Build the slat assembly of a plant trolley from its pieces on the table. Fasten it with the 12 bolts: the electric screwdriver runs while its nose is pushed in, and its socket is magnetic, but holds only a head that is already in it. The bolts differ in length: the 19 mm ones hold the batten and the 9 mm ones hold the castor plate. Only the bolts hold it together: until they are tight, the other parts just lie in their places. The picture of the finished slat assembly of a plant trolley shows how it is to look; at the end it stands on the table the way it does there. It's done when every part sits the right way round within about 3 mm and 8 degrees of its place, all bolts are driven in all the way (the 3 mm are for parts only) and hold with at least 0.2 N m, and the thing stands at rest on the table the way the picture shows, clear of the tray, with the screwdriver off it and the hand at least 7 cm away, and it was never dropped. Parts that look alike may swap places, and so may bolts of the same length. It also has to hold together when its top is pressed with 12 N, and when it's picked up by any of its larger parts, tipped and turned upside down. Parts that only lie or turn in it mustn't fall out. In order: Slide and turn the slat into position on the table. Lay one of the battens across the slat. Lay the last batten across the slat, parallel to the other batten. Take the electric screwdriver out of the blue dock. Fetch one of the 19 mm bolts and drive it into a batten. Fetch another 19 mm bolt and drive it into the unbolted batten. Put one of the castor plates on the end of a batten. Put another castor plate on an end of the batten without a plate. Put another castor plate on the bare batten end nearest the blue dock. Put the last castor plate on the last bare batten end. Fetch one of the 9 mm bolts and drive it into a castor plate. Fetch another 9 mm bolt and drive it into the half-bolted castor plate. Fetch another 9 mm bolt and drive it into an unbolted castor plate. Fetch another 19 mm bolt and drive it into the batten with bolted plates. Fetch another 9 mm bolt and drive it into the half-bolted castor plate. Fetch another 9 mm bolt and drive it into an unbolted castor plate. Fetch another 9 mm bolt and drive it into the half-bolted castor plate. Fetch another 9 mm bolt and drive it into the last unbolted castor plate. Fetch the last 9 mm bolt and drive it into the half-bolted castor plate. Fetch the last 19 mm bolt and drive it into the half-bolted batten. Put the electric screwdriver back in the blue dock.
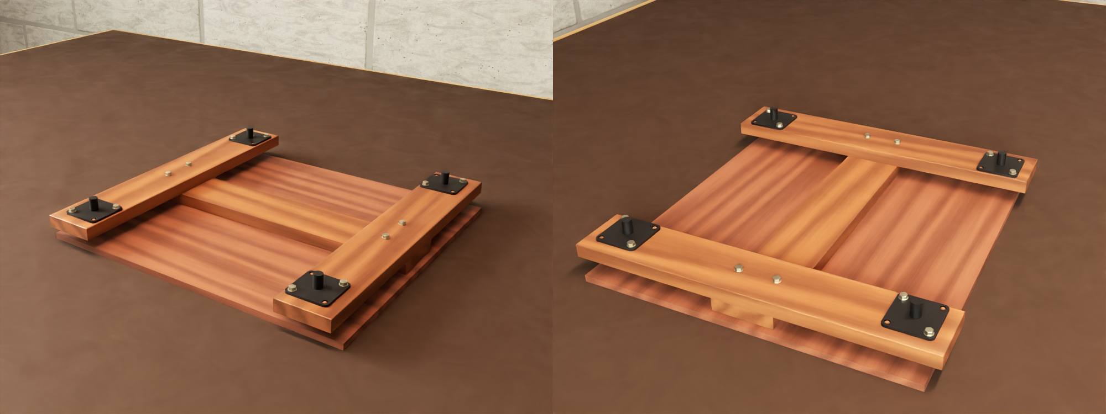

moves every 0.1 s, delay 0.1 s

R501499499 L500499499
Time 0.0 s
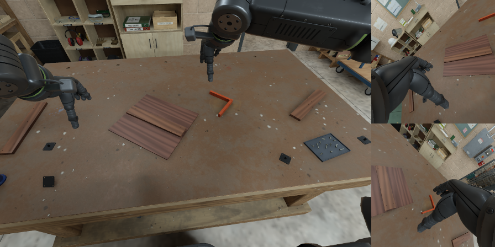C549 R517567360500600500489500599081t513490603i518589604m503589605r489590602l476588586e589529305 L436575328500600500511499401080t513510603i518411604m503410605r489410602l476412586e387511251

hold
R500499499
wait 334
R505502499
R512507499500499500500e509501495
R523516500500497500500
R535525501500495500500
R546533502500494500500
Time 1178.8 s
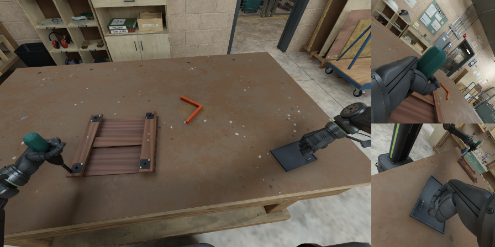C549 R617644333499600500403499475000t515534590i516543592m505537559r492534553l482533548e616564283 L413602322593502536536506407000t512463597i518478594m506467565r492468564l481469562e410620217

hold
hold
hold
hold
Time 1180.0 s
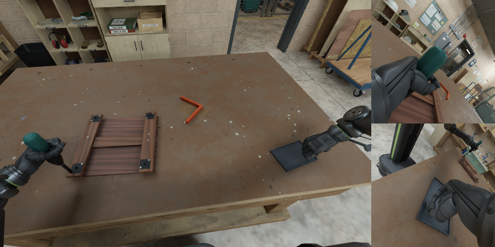C549 R618645329500600500403500476000t514534590i516543591m505537557r492534551l482534546e618563280 L413602322593502536536506407000t512463597i518478594m506467565r492468564l481469562e410620217

R500508497l500500499
R498506501
R497504503
R497502505
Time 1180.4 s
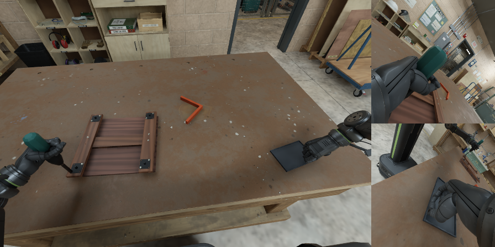C549 R619648328499600500403499477000t515534590i517543591m505537556r492535550l482534545e618564279 L412602322593502536536506407000t512463597i518478594m506467565r492468564l481469562e410620218

R496502506i500497499 Li503516486
R495502507
R493501507
R491500507 Li504518483
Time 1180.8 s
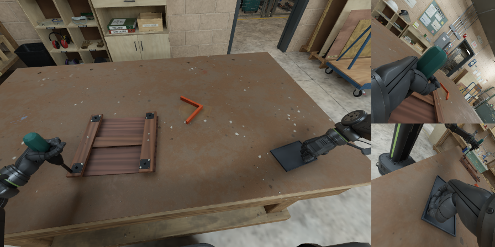C549 R618649330499600500403499477000t515534590i516542591m505537556r492535550l482534545e616565281 L412602322593502536536506407000t512463597i518477595m506467565r492468564l481469562e410620218

R489499507
R488500507
R488497507
R489496507
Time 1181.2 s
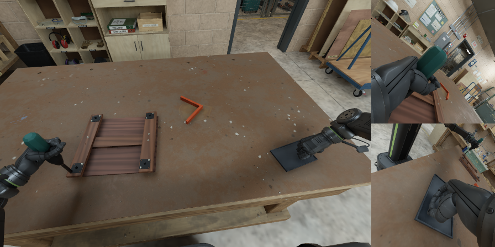C549 R616649332500600500403500477000t515534590i516542591m505537556r492535550l482534545e615566283 L412603322593502536536506407000t512463597i518477595m506467565r492468564l481469562e410620218

R489499507 Li503517484
R489500507
R489500506500502500500
R492499505500506500500e499497502
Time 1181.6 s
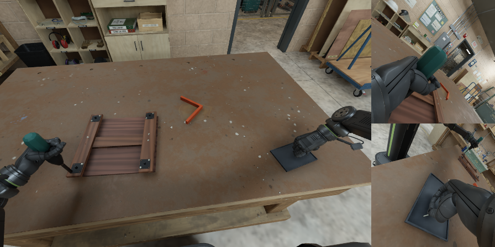C549 R612648334500600500403500477000t515534590i516542591m505537556r492535550l482534545e615566284 L412602322593502536536506407000t512463597i518477595m506467565r492468564l481469562e410620217

R495499503500510500500
R497499503500513500500
R498499502500515500500
R498499502500516500500
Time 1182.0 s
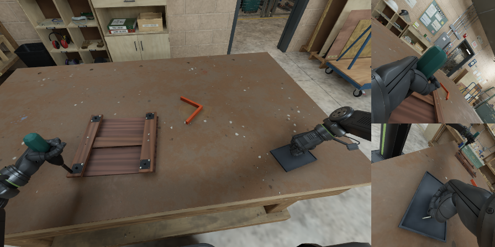C549 R611649336500600500401500485000t515534590i516542591m505537556r492535550l482534545e615565284 L413603322593502536536506407000t512463597i518477594m506467565r492468564l481469562e410620217

R499499502500517500500
R499499503500517500500
R499499503500517500500e508502486 Li503516485
R499499504501517500500
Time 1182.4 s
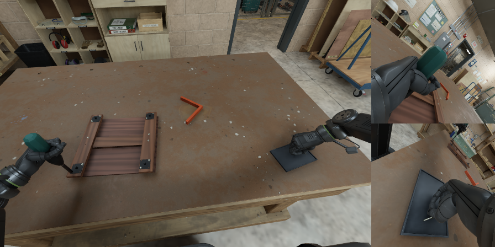C549 R610649337500600500400500503000t515534590i516542591m505537556r492535550l482534545e617564281 L412603322593502536536506407000t512463597i518478594m506467565r492468564l481469562e410620218

R499499503501517500500
R499496504501517500500
R498499503500517500500
R499499503500517500500 L498503499
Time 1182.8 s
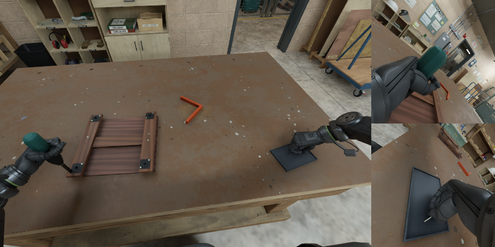C549 R610648338499600500402499521000t515534590i516542591m505537556r492535550l482534545e619564277 L412602322593502536536506407000t512463597i518478594m506467565r492468564l481469562e410620218

R499500503500517500500
R500499503500517500500
R500499502500517500500 L498504499
R500499502500517500500 Li503516486
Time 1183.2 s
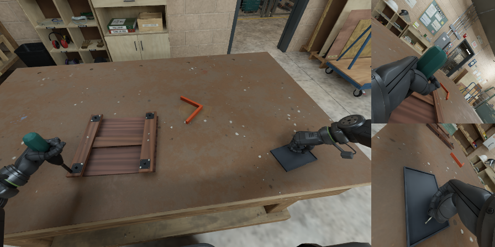C549 R611648339500600500408500539000t515534590i516542591m505537556r492535550l482534545e621563273 L413602322593502536536506407000t512463597i518478594m506467565r492468564l481469562e410620217

R500499502501517500500
R499499502501516500500
R499499502500516500500 Li504518483
R500499502500515500500
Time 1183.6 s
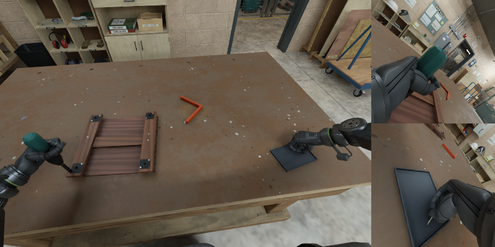C549 R611649340499600500417499555000t515534590i516542591m505537556r492535550l482534545e622562270 L412602322593502536536506407000t512463597i518477595m506467565r492468564l481469562e410620218

R500499502500514500500
R501499501500513500500
R501496501500513500500 Li504517484
R500499501500513500500 Li503517484
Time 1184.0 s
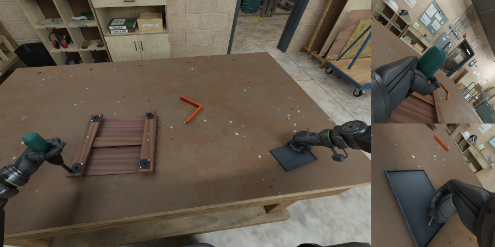C549 R611649341499600500426500568000t515534590i516542591m505537556r492535550l482534545e623561268 L412602322593502536536506407000t512463597i518477595m506467565r492468564l481469562e410620218

R500499501500513499500
R500500502500513500500
R500499502501513500500
R500499502501513500500
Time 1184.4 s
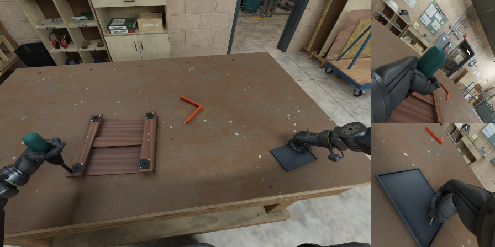C549 R612648342500600500437500577000t515534590i516542591m505537556r492535550l482534545e624561266 L412602322593502536536506407000t512463597i518477595m506467565r492468564l481469562e410620218

R500499501500513500500
R501499501500513499500
R501498501500513500500 Li503517485
R501499501500513500500
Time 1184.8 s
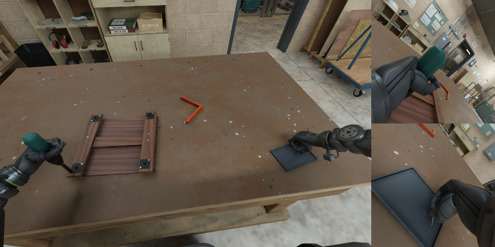C549 R612648342499600500448500586000t515534590i516542591m505537556r492535550l482534545e624560264 L412602322593502536536506407000t512463597i518477594m506467565r492468564l481469562e410620218

R500498501500512500500
Li504518482
hold
R499499500 Li504518483
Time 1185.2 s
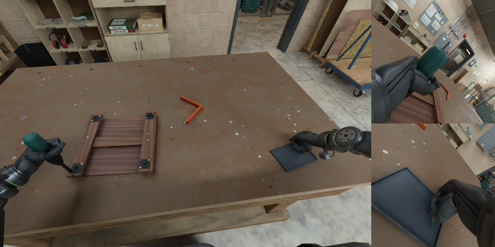C549 R613648343499600500460500592000t515534590i516542591m505537556r492535550l482534545e625559263 L412602322593502536536506407000t512463597i518477595m506467565r492468564l481469562e410620218

Li503516486
hold
Li504517484
R499499500500501500500 Li504518483
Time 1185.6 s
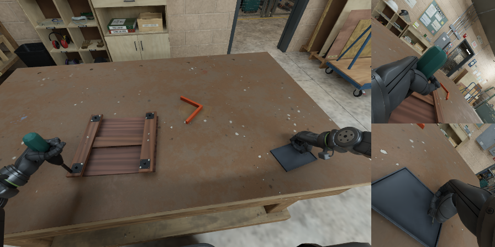C549 R613648343499600500461500592000t515534590i516542591m505537556r492535550l482534545e625559263 L412602322593502536536506407000t512463597i518477595m506467565r492468564l481469562e410620218

R499499500500504500500
R500499500500508500500
R500499501500510499500
R501500501500512499500 Li503517484
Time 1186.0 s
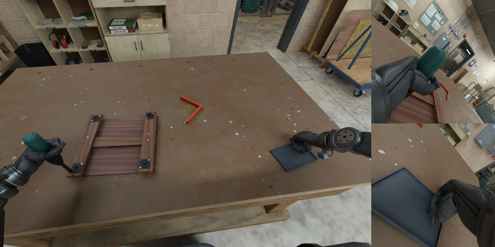C549 R613648343499600500464500593000t515534590i516542591m505537556r492535550l482534545e625559263 L412602322593502536536506407000t512463597i518477595m506467565r492468564l481469562e410620218

R501500501501513500500
R501499501501513500500
R501499500500513500500
R501496501500513500500
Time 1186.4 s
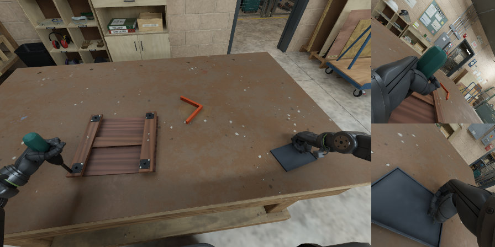C549 R614649343500600500477500597000t515534590i516542591m505537556r492535550l482534545e625559262 L412602322593502536536506407000t512463597i518477595m506467565r492468564l481469562e410620218

R501499501500513500500
R501500501500513500500
R501501501500513500500
R501499501500514499500
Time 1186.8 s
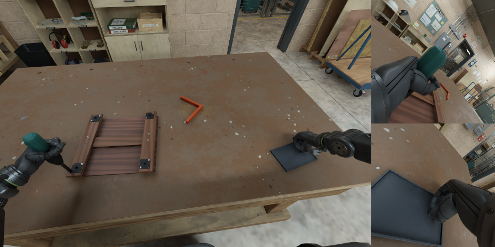C549 R614648344499600500491500600000t515534590i516542591m505537556r492535550l482534545e625559262 L412602322593502536536506407000t512463597i518477594m506467565r492468564l481469562e410620218

R501496500500514499500
R502499500500514500500 Li503516485
R502499500501513500500
R501500500501513500500
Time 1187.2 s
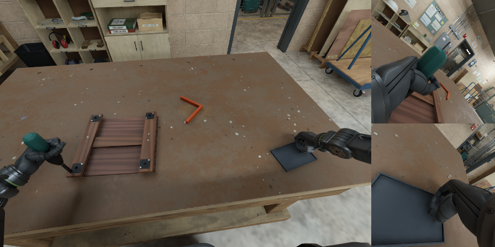C549 R615648344500600500506500600000t515534590i516542591m505537556r492535550l482534545e625559262 L412602322593502536536506407000t512463597i518478594m506467565r492468564l481469562e410620218

R501499500500513500500
R501499500500513500500
R501494500500511500500
R500490500
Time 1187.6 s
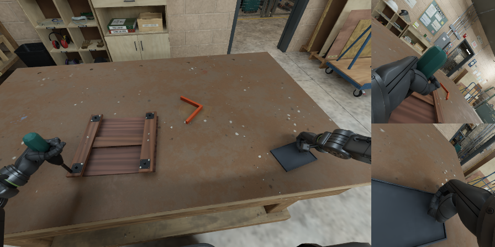C549 R616648344499600500520500598000t515534590i516542591m505537556r492535550l482534545e625559262 L412602322593502536536506407000t512463597i518478594m506467565r492468564l481469562e410620218

R500488500500502499500
R500489501500497499500 Li503516486
R500492501500491500500
R499495501500486500500
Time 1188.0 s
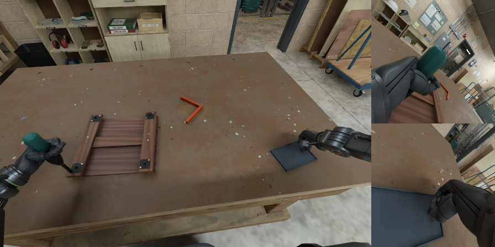C549 R617646344500600500524500597000t515534590i516542591m505537556r492535550l482534545e626559261 L412602322593502536536506407000t512463597i518477594m506467565r492468564l481469562e410620218

R500497500500483500500 Li504518483
R500498501500481500500
R500498501500481500500
R499498501500481500500 Li504517484
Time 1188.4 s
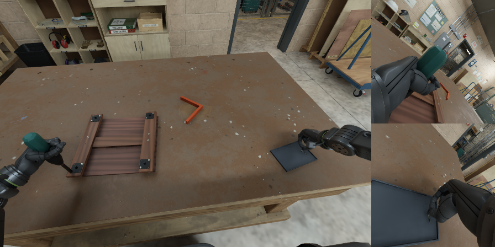C549 R617645344500600500508500600000t515534590i516542591m505537556r492535550l482534545e626558260 L412602322593502536536506407000t512463597i518477595m506467565r492468564l481469562e410620218

R499498502501481500500
R500498502501480500500
R500498502501480500500 Li503517485
R500497502500480500500
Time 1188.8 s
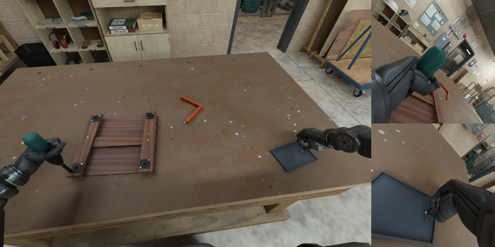C549 R617644344500600500487500599000t515534590i516542591m505537556r492535550l482534545e626558260 L412602322593502536536506407000t512463597i518477595m506467565r492468564l481469562e410620218

R500497502500481500500
R499497501500481500500 Li504518482
R499497502501480500500
R499498502501480500500 Li504518483
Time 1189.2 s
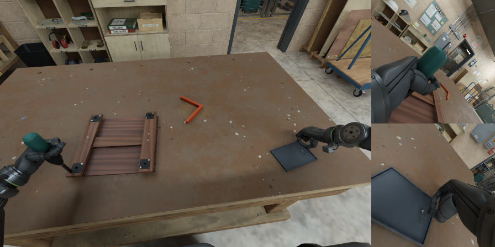C549 R617644345500600500467500594000t515534590i516542591m505537556r492535550l482534545e625559262 L412602322593502536536506407000t512463597i518477595m506467565r492468564l481469562e410620218

R499498502501480500500 Li503516486
R499498502501480500500
R499498502500481500500 Li504517484
R499498501500481500500e495502514 Li504518483
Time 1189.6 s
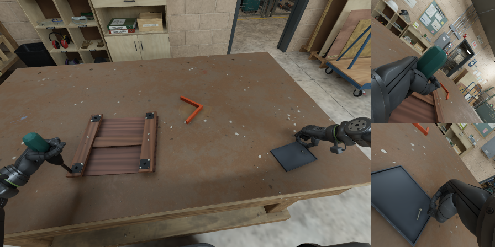C549 R618644346499600500447500585000t515534590i516542591m505537556r492535550l482534545e624560265 L412602322593502536536506407000t512463597i518477595m506467565r492468564l481469562e410620218

R499498501500481500500
R499497501500481500500 Li503517484
R499498501500480500500
R500498501500481499500
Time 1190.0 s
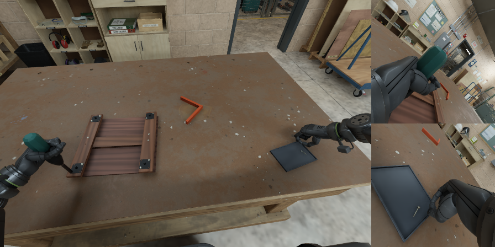C549 R618644346499600500431499572000t515534590i516542591m505537556r492535550l482534545e623561269 L412603322593502536536506407000t512463597i518477595m506467565r492468564l481469562e410620218

R500498501500481500500
R500498501500481499500
R500498501500481500500
R499498501500481500500
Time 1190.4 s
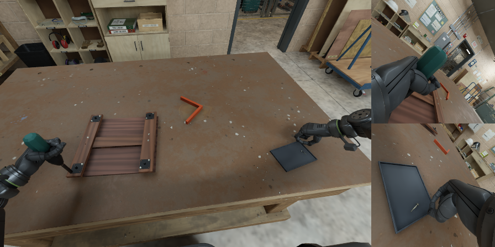C549 R618643346499600500417499556000t515534590i516542591m505537556r492535550l482534545e620563274 L412603322593502536536506407000t512463597i518477594m506467565r492468564l481469562e410620218

R499498501500481500500t500501499i500500499m500500501r500499501l501500501
R499498501500481500500t500497500i499505500m500500502r500500502l501499502
R499498501500484499500t500494501i499509501m500498504r500499505l501498503
R499499501500487499500t500493501m500500506l500498503 Li503516485
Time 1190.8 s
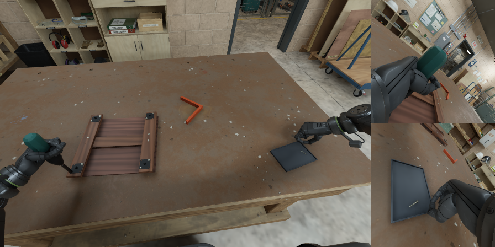C549 R618643347499600500407499538000t515534590i516543590m505537557r492535551l482534546e617566280 L412603322593502536536506407000t512463597i518478594m506467565r492468564l481469562e410620217

R499499500r500499503
Rt500498500
Rr500500501l500500501
hold
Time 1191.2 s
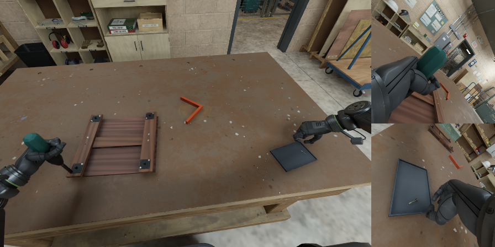C549 R618643347500600500404499527004t515528591i515551592m505537562r492534555l482532549e615567283 L412603322593502536536506407000t512463597i518478594m506467565r492468564l481469562e410620217

Rl500501501
R499499500500500500500
hold
Li503516486
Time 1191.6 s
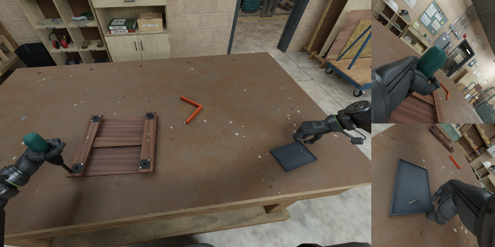C549 R618643347500600500404500527004t515528591i515551592m505537562r492534556l482533550e615567283 L412603322593502536536506407000t512463597i518478594m506467565r492468564l481469562e410620217

hold
hold
Li504518483
hold
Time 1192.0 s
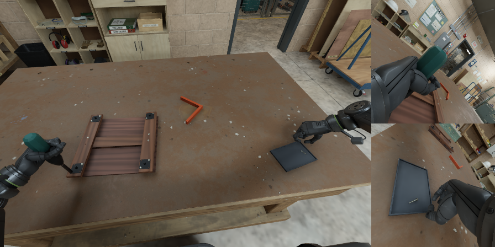C549 R618643347499600500404499527004t515528591i515551592m505537562r492534556l482533550e615567283 L412603322593502536536506407000t512463597i518477595m506467565r492468564l481469562e410620217

hold
Li504517484
hold
hold
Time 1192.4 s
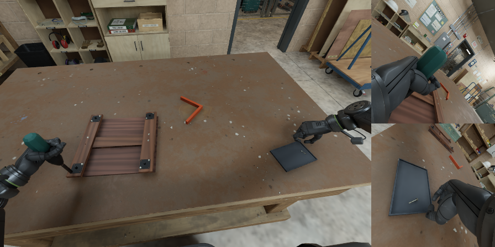C549 R618643347499600500404499527004t515528591i515551592m505537562r492534556l482533550e615567283 L412603322593502536536506407000t512463597i518477595m506467565r492468564l481469562e410620217

Li503517485
hold
hold
Li504518483
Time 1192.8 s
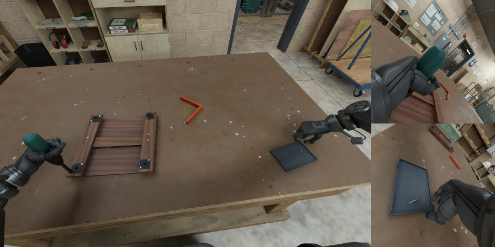C549 R618643347499600500404499527004t515528591i515551592m505537562r492534556l482533550e615567283 L412603322593502536536506407000t512463597i518476595m506467565r492468564l481469562e410620217

hold
hold
hold
hold
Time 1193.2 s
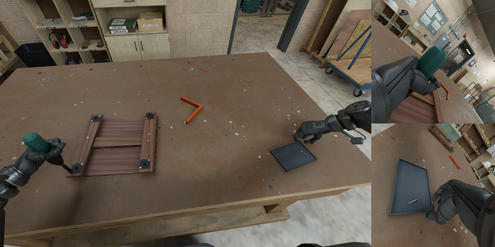C549 R618643347499600500404499527004t515528591i515551592m505537562r492534556l482533550e615567283 L412603322593502536536506407000t512463597i518477595m506467565r492468564l481469562e410620217

Li503517484
hold
hold
hold
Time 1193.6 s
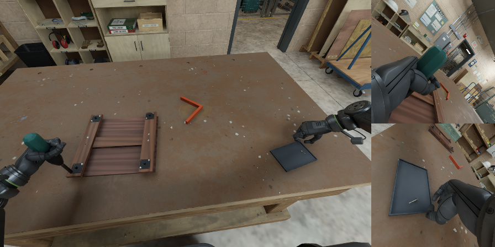C549 R618643347499600500404499527004t515528591i515551592m505537562r492534556l482533550e615567283 L412603322593502536536506407000t512463597i518477595m506467565r492468564l481469562e410620217

hold
hold
hold
hold
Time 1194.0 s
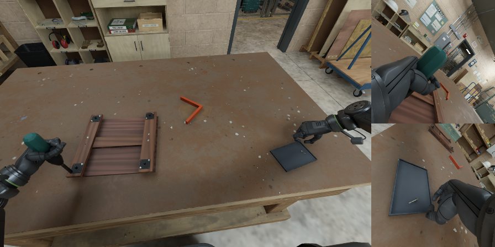C549 R618643347499600500404499527004t515528591i515551592m505537562r492534556l482533550e615567283 L412603322593502536536506407000t512463597i518477594m506467565r492468564l481469562e410620217

Li503517485
hold
hold
Li504519482
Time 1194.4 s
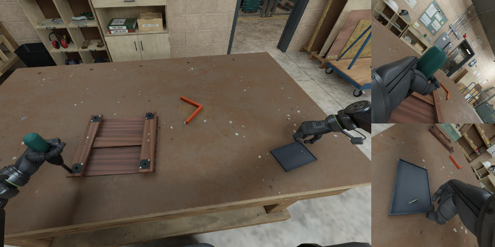C549 R618643347499600500404499527004t515528591i515551592m505537562r492534556l482533550e615567283 L412603322593502536536506407000t512463597i518476595m506467565r492468564l481469562e410620217

hold
hold
hold
Li504518483
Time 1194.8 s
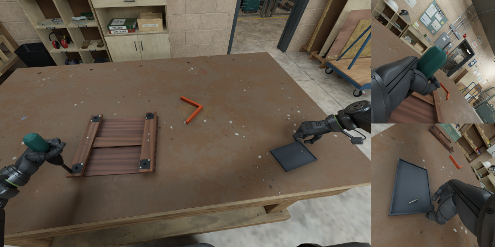C549 R618643347499600500404499527004t515528591i515551592m505537562r492534556l482533550e615567283 L412603322593502536536505407000t512463597i518477595m506467565r492468564l481469562e410620217

hold
hold
hold
Ri500499500
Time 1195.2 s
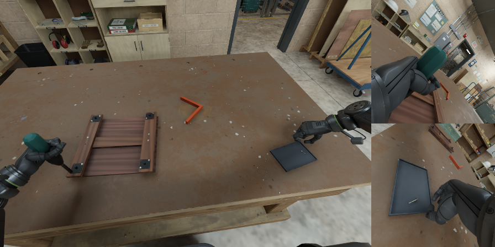C549 R618643347499600500404499527004t515528591i515551592m505537562r492534556l482533550e615567283 L412603322593502536536505407000t512463597i518477595m506467565r492468564l481469562e410620217

R499499499500502500500t500501500
R499499498500505500500 Li503517484
R499499497500511500500
R498499496500517500500
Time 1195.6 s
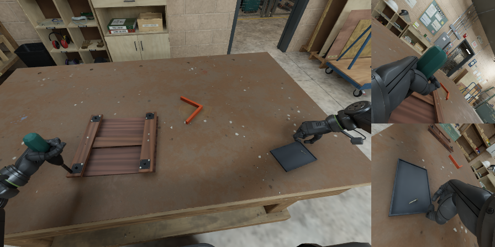C549 R618643347499600500404499528003t515528591i515551592m505537562r492534556l482533550e615567283 L412603322593502536536505407000t512463597i518477595m506467565r492468564l481469562e410620217

R498499496500521500500
R499499496500524500500
R499499496500525500500
R498500496500526500500
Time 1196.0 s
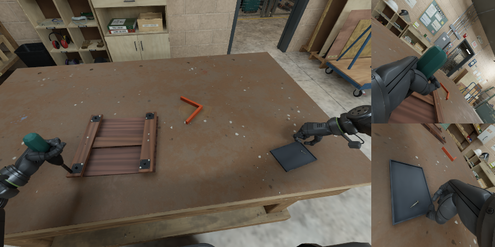C549 R618643346500600500412500547003t515529591i515550592m505537562r492534556l482533550e619565276 L412603322593502536536506407000t512463597i518477594m506467565r492468564l481469562e410620218

R498500496501526500500
R499500495501526500500
R499500495501526500500
R499500495500526500500
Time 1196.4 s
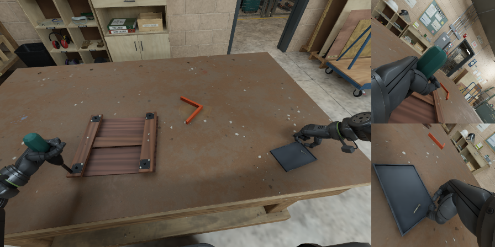C549 R618644345500600500429500570003t515529591i515550592m505537562r492534556l482533550e623562269 L412603322593502536536506407000t512463597i518478594m506467565r492468564l481469562e410620218

R498499496500526500500
R498499496500526500500 Li503516485
R499499496501527500500
R499500496501527500500
